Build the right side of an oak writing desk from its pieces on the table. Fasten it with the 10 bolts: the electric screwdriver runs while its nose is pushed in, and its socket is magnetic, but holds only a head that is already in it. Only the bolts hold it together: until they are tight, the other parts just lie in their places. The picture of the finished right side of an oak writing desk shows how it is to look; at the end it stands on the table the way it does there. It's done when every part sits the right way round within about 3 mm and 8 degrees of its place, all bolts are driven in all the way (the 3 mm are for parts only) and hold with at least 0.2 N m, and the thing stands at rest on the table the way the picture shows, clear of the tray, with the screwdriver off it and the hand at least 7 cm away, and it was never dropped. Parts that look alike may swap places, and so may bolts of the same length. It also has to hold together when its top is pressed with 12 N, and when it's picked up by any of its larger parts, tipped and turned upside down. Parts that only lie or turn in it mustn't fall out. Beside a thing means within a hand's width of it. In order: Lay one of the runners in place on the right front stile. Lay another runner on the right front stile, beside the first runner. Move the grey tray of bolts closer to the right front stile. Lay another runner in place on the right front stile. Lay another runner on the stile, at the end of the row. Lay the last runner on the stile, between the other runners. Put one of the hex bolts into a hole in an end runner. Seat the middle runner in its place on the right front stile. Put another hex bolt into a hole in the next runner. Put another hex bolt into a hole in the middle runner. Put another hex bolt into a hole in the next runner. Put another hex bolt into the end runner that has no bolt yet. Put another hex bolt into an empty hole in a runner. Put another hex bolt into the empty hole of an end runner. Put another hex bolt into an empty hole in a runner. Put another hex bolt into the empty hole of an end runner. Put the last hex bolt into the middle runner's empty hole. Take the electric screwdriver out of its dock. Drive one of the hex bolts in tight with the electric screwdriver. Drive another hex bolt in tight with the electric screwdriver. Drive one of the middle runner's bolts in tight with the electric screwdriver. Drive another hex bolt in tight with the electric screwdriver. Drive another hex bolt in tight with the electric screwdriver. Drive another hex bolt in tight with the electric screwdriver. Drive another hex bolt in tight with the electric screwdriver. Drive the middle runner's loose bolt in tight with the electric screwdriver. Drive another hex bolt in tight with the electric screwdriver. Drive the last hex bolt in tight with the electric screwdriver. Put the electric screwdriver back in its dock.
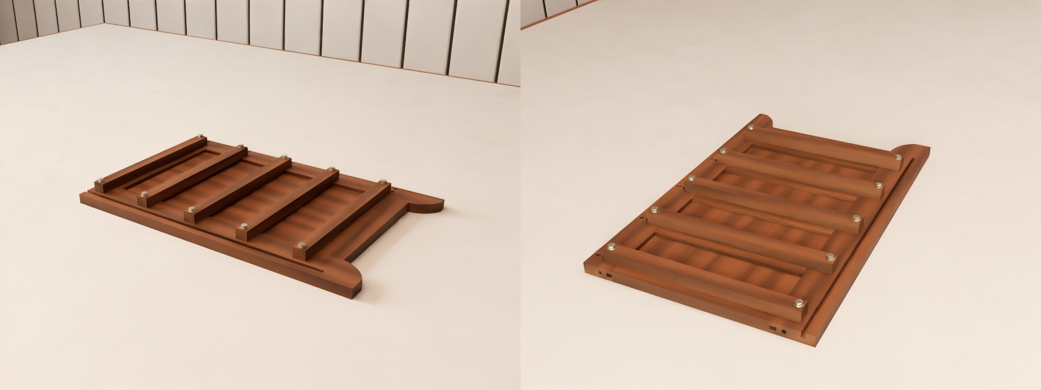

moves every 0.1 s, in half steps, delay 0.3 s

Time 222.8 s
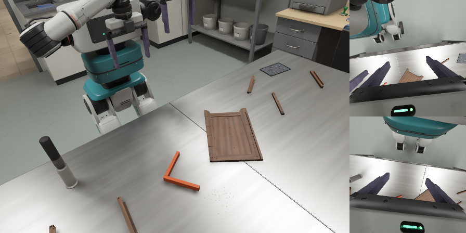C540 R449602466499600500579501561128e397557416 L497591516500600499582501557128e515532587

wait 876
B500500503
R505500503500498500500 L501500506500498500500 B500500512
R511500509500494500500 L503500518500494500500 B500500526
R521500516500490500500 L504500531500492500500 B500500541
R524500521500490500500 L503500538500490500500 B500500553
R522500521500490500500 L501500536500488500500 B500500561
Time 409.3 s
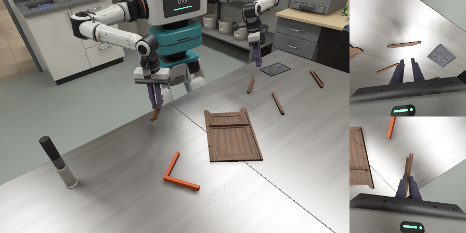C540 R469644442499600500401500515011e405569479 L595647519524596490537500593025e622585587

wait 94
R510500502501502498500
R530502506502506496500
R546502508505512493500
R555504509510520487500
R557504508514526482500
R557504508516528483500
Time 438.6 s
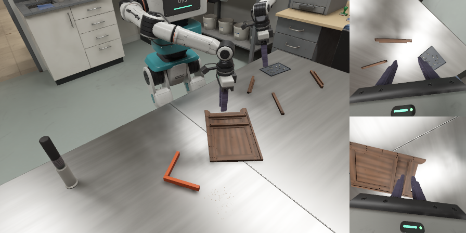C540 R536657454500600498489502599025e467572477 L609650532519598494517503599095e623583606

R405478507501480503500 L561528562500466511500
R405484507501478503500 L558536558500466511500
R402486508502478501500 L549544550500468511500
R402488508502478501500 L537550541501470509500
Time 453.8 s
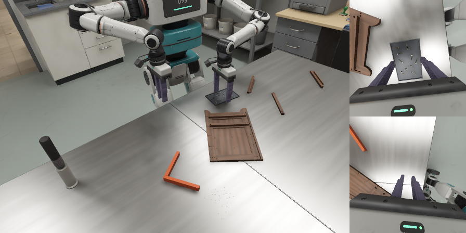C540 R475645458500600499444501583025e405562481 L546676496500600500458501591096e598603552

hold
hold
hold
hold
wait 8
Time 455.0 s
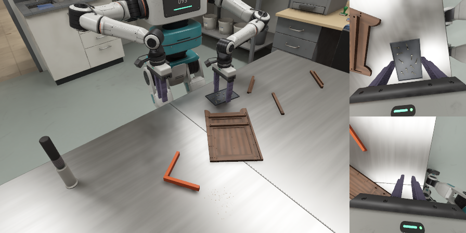C540 R475645458500600499444501583025e405562481 L546676496500600500458501591096e598603552

hold
hold
hold
hold
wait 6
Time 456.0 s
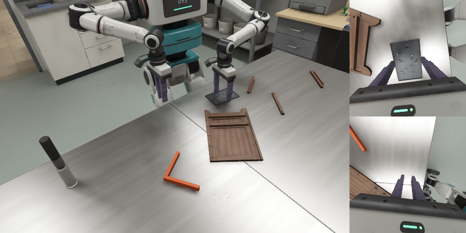C540 R475645458500600499444501583025e405562481 L546676496500600500458501591096e598603552

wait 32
L500498500500500500520
L500504500
hold
hold
hold
hold
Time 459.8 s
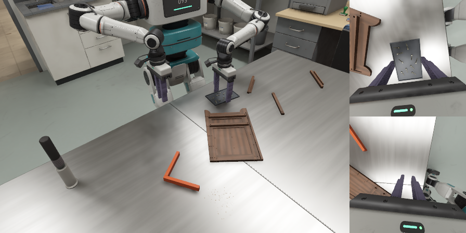C540 R475645458500600499444501583025e405561481 L546676496500600499458501591096e598603552

L500500500
L500484500
L502462501497498501460
L514440502494492504460
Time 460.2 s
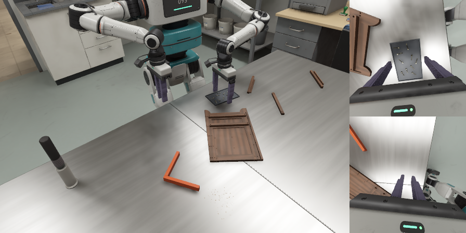C540 R475645458500600499444501583025e405562481 L546677496500600499458501591116e598603552

L529428508491486507460
R500500500 L553432513488484508460
L574448519488482508460
L588466523487482510460
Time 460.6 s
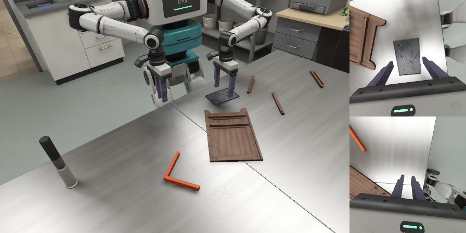C540 R475645458500600499444501583025e405562481 L549665497498600495453504588081e604598556

L593480525487482510460
L597488526487482510477
L597494526487482510500
L596496528488482508500
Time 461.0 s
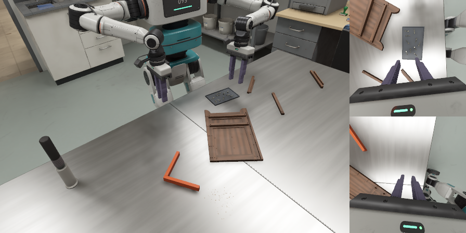C540 R475645458500600499444501583025e405562481 L568656501492598484441509580034e616594575

L595496528488482508500
L598496525487482510500
L601496524485482509500
L601498524485482509500
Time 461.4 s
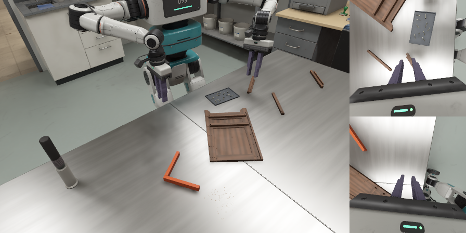C540 R475645458500600499444501583025e405562481 L589654507488595473429511570029e622591598

L599500523488482508500
L598500525488482508500
L598500525487482510500
L598502525485482509500
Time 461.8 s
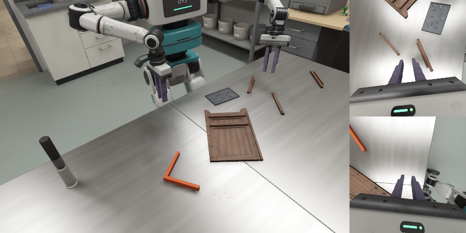C540 R475645458500600499444501583025e405562481 L609654512486591462421512560029e622588612

L597502526485480509500
L596500528486480507500
L598500529486482507500
L601502528485482509500
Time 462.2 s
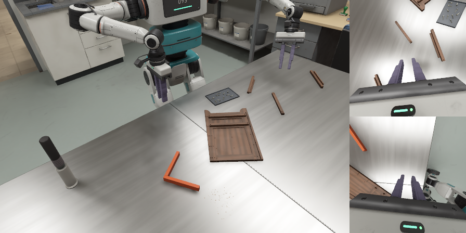C540 R475645458500600499444501583025e405562481 L631654517485586451412512547029e621584622

L600506525487482510500
L593512525488482508500
L589518525486482507500e505516478
L579530523488482508500
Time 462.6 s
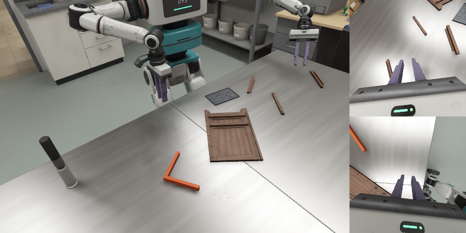C540 R475645458500600499444501583025e405562481 L653654524487579440406509533029e620583625

L570538518489484506500
L550548514491486505500
L530550510492488503500
L515548506495490502500
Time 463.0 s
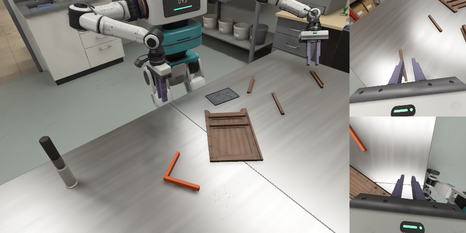C540 R475645458500600499444501583025e405562481 L672659529490572431402505520029e621588620

L507542505497492503500
L501534503
L500524500
L500514500
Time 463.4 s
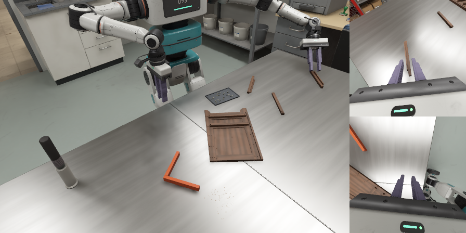C540 R475645458500600499444501583025e405562481 L678670531493567426401502511029e620598612

hold
hold
hold
hold
